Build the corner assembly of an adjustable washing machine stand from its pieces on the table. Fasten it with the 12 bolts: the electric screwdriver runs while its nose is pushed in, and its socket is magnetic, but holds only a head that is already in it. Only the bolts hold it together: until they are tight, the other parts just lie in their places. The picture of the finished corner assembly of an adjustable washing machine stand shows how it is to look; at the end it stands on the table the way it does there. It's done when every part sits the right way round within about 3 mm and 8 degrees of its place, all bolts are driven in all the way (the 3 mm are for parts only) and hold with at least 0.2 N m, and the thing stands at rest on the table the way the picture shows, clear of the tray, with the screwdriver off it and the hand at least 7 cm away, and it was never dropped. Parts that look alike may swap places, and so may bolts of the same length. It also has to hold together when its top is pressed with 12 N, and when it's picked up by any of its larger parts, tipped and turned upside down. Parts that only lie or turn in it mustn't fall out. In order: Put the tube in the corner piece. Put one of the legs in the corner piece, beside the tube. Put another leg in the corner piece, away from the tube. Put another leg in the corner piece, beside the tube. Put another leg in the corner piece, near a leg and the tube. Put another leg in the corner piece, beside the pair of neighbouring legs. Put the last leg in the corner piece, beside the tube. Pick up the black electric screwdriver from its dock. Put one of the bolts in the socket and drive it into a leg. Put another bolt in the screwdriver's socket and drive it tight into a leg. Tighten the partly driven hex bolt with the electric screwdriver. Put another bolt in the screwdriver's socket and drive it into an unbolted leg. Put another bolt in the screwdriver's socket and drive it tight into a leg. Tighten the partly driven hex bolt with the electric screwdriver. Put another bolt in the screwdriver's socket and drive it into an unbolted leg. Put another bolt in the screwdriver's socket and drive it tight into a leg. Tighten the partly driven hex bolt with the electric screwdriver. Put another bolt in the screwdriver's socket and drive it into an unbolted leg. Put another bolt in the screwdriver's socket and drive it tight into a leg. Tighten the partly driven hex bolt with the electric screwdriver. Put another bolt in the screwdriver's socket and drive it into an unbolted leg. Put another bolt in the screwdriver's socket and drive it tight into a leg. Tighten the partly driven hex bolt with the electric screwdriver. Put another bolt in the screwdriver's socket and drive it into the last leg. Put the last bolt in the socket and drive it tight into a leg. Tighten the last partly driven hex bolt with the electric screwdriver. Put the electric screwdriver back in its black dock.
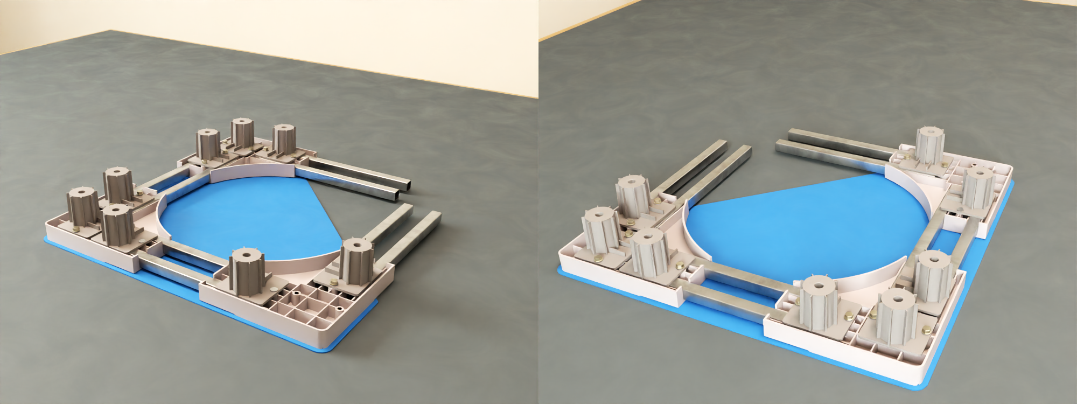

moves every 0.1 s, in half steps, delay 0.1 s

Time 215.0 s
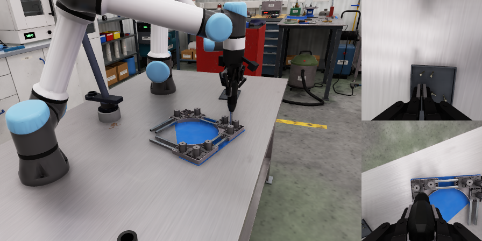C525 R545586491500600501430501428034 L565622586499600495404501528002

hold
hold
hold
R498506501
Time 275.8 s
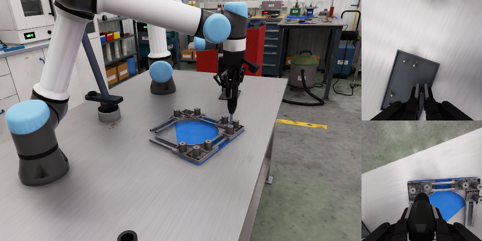C525 R544586486500600502430501428034 L555621593501600494400501501007

hold
R502508499
hold
hold
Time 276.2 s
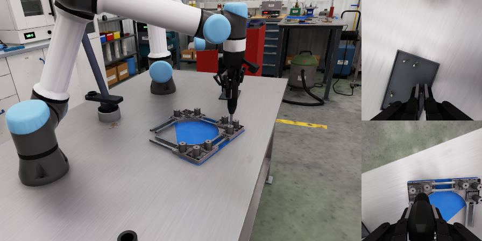C525 R544586486500600501431501428034 L555621593501600494400501501007

hold
hold
R501508497
hold
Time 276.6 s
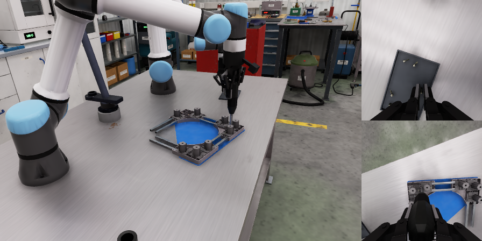C525 R544586486500600501430501428034 L555621593501600494400501501007

hold
hold
hold
hold
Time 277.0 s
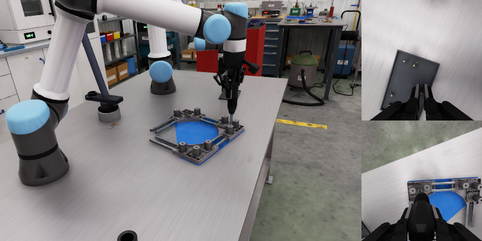C525 R544586486500600502430501428034 L555621593501600494400501501007

R500506500
R500502500
R500498500
R500498500
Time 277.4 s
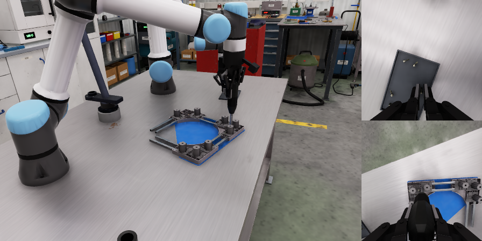C525 R544586486500600502430501428034 L555621593501600494400501501007

hold
hold
hold
hold
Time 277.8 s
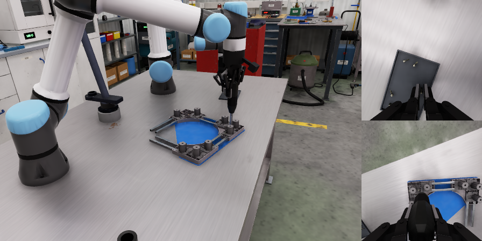C525 R544585486500600501430501428034 L555621593501600494400501501007

hold
hold
hold
hold
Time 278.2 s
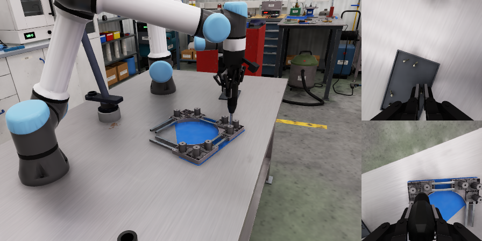C525 R544585486500600502430501428034 L555621593501600494400501501007

hold
hold
hold
hold
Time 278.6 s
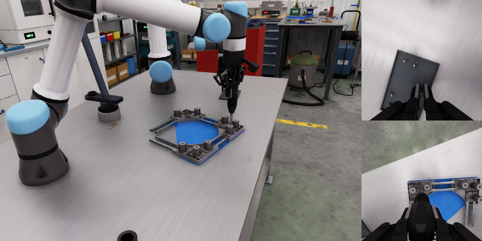C525 R544585486500600502430501428034 L555621593501600494400501501007

hold
hold
hold
hold
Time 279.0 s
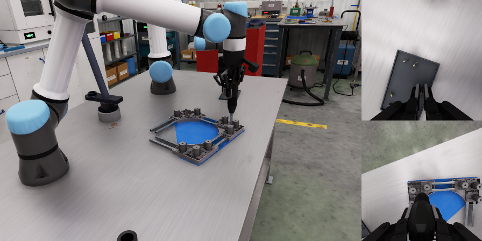C525 R544586486500600502430501428034 L555621593501600494400501501007

hold
hold
hold
hold
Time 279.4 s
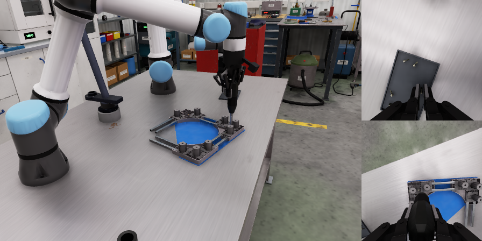C525 R544586486500600502430501428034 L555621593501600494400501501007

hold
hold
hold
hold
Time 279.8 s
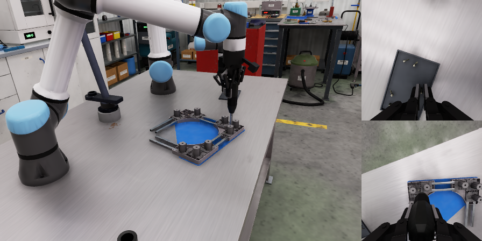C525 R544586486500600502430501428034 L555621593501600494400501501007

hold
hold
hold
hold
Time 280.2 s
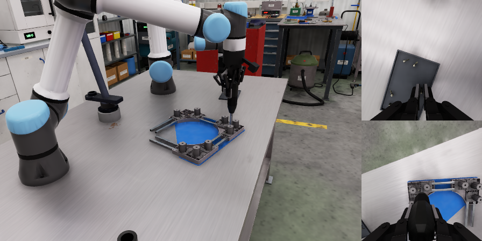C525 R544586486500600502430501428034 L555621593501600494400501501007

hold
R500498500 L500502500
R500488500 L501510502500496500500
R493478500 L502518503500494500500
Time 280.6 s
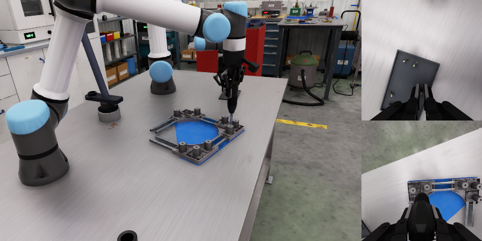C525 R544585486500600502430501428034 L555622593501600494400501500007

R475476502 L502518503500494500500
R461488499 L501512502
R465498483 L501510502
R478500467 L501508502
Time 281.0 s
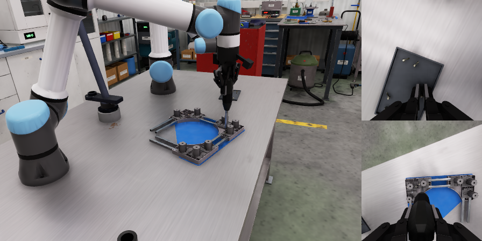C525 R538582486501600501430501428034 L555625594501600494400501497007

R496502462 L500508500
R507502471
R507500486
R502498496
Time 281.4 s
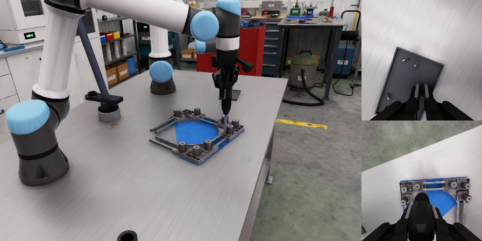C525 R538583479500600502430501428034 L555625594501600494400501497008

hold
L500508500500500500495
hold
L500508500499500498493
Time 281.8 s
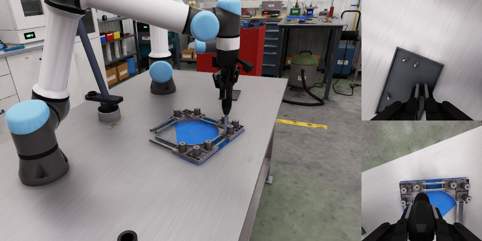C525 R538583479501600501430501428034 L555624594501600495400501497000

hold
hold
hold
L498510501
L497498502
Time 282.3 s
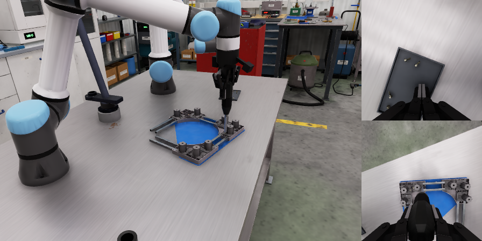C525 R538583479500600501430501428034 L556624594502600495400502497000

L496488501
L498488501
hold
L500500500
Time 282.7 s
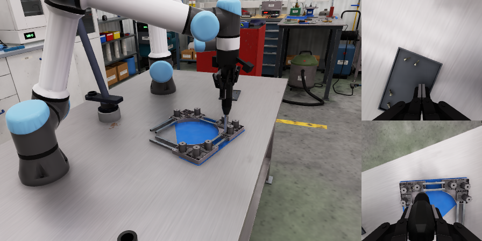C525 R538583479500600501430501428034 L555622594501600494400501497000

hold
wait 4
L502508499
R500496500 L502520499
L500510500
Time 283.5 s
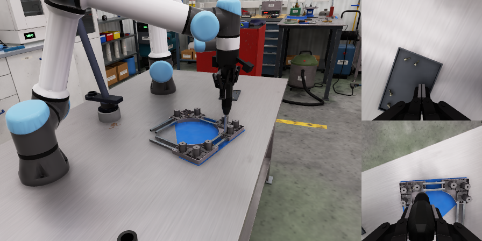C525 R538583479500600501430501428034 L555623594502600494400501497000

R500496500 L497490499
L499486498
hold
hold
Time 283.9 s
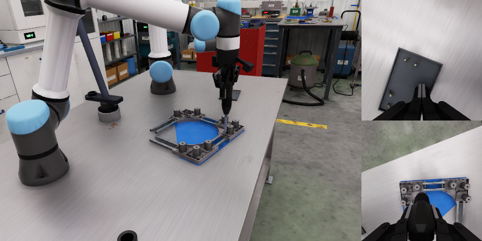C525 R538583479500600501430501428034 L555622593502600494400501497000

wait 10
R500502500
R498506501500498500500
R498506501500474500500
R498502501500446500500
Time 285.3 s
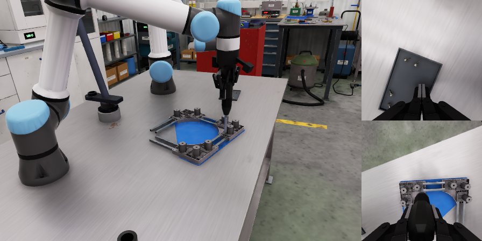C525 R538584479500600501431501428034 L555622593501600494400501497000

R500500500500434500500
R501500497500430500500
R503500498501428502500
R503500501500426500500
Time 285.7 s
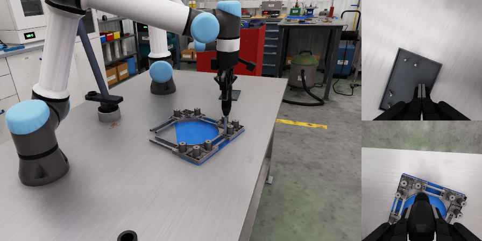C525 R538584479500600501477501403034 L555622593501600494400501497000

R499500503500426500500
R495500503500428500500
R496500498500430500500
R500502493501434502500
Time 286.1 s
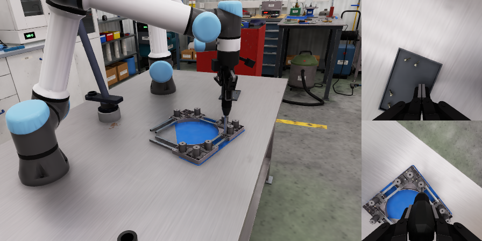C525 R538584479499600500526501403034 L555622593501600494400501497000

R504502495501448502500
R505500504498470501500
R500498507498512501500
R493498504500558500500
